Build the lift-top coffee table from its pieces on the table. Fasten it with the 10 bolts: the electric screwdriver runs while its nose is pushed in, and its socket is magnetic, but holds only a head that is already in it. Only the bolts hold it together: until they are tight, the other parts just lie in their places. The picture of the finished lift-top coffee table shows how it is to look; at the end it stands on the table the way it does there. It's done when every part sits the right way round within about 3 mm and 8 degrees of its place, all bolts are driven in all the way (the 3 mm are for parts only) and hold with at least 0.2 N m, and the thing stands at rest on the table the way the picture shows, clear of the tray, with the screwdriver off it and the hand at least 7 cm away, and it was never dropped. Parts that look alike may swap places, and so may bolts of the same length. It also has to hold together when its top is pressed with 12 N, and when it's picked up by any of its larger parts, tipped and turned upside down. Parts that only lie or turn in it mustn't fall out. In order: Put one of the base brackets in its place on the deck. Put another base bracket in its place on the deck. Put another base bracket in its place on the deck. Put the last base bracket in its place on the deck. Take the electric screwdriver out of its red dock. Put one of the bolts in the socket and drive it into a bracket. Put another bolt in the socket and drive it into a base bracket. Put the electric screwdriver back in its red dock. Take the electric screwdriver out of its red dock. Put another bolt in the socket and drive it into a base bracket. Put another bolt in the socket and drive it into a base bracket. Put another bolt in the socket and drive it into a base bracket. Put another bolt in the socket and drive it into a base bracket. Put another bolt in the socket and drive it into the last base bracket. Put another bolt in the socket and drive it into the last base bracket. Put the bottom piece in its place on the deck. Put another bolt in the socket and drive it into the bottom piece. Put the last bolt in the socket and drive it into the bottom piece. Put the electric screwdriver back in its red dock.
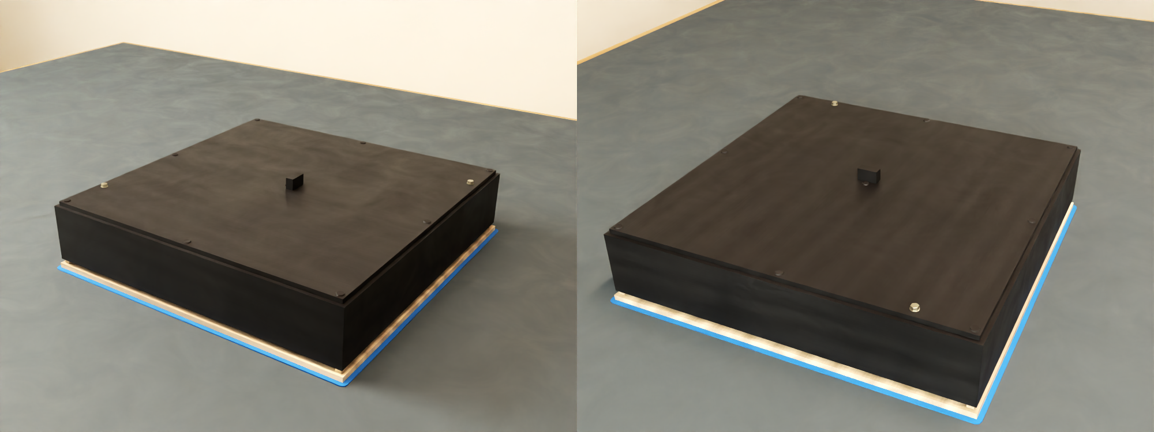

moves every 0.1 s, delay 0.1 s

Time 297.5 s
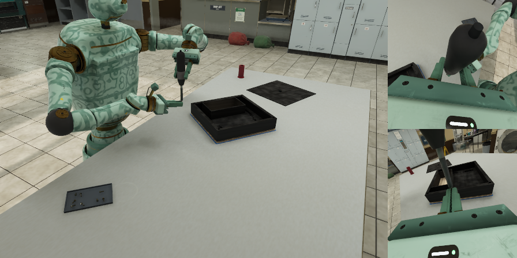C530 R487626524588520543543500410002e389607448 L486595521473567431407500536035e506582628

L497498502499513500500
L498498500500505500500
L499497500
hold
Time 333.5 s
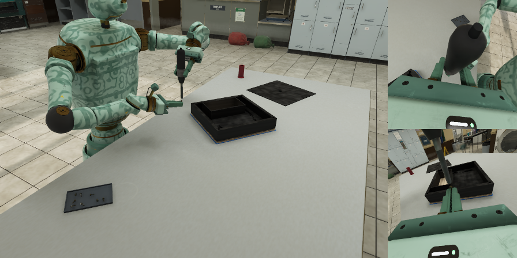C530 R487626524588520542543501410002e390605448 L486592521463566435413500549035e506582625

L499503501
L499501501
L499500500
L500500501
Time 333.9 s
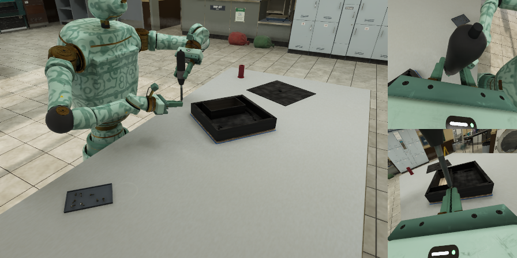C530 R487626524588520542543501410002e390605447 L485594521464566435413500549035e506583626

hold
L499499502
L498499501
L499499500
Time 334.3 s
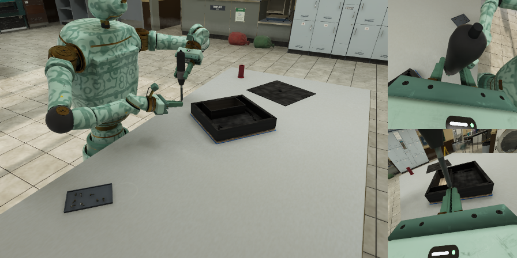C530 R487626524588520542543501410002e390605447 L485594522464566435413500549035e506584626

L501499499500498500500
L501499500499491500500
L501498501499484500500
R499498501499500499500 L500498501500482500500
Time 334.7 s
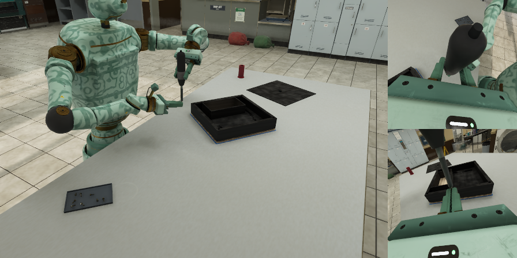C530 R487626524588520542543501410002e390605447 L486595521470566431408500540035e506583627

L500498499500481500500
R499500500500500500500 L501499499500481500500
L501498501500482500500
L501498502500482500500
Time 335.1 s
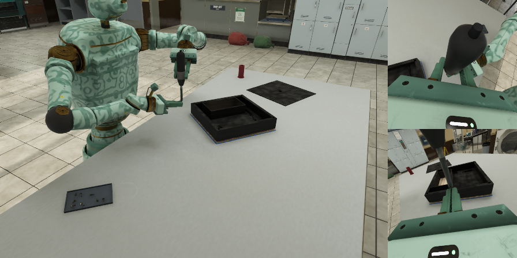C530 R487626524588520542543500410002e390605447 L487595521491566426401500512035e506580630

L500498501500482500500
R500499500 L500498500499482500500
L501499499500481500500
L501499501500481500500
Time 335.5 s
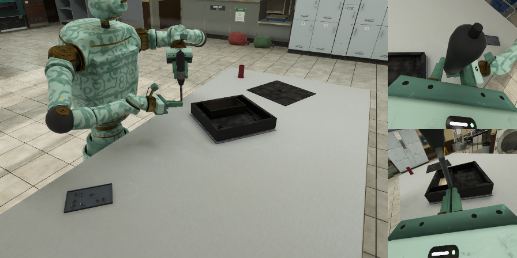C530 R487626524588520542543500410002e390605447 L487594521509566425401500488035e506575629

L501498502500481500500
L500498502500481500500
L499499501500481500500
L500499500500481500500
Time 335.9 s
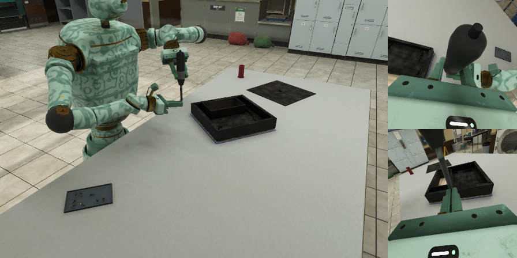C530 R487625524588520542543500410002e390605447 L488594521530566431409500459035e506569622

L502499500500481500500
L501499502500481500500
L500499502501484500500
L499498501501491500500
